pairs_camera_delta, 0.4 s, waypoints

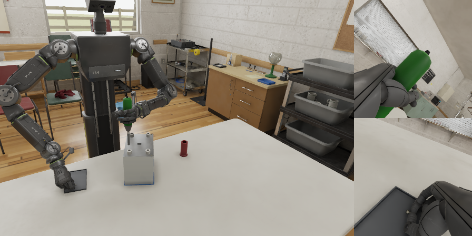R -483 323 1083, 28 79 55, 40 42 -81, 0, tips 15 33 88, 16 45 90, 6 37 53, -8 35 48, -18 34 43. L -245 -20 948, -76 15 -63, -65 -14 75, 0, tips 13 -46 102, 18 -64 105, 4 -38 104, -10 -50 102, -23 -50 91. Base. Camera 791, 5 -90 -44

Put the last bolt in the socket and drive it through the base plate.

R: position x=+0 y=+2 z=+2 thumb thumb_x=+0 thumb_y=+3 thumb_z=-1 index index_x=+1 index_y=-3 index_z=-1 middle middle_x=+0 middle_y=+0 middle_z=+0 ring ring_x=+0 ring_y=+1 ring_z=-1 little little_x=+0 little_y=+1 little_z=-1 | L: position x=+0 y=+0 z=+0 rotation rx=+0.1 ry=+0.1 rz=-0.2 thumb thumb_x=+0 thumb_y=-25 thumb_z=-14 index index_x=+0 index_y=+6 index_z=+0 middle middle_x=+1 middle_y=+10 middle_z=-5 ring ring_x=+0 ring_y=+0 ring_z=+0 little little_x=+0 little_y=+0 little_z=-1 | base forward=+0 left=+0 turn_left=+0.0
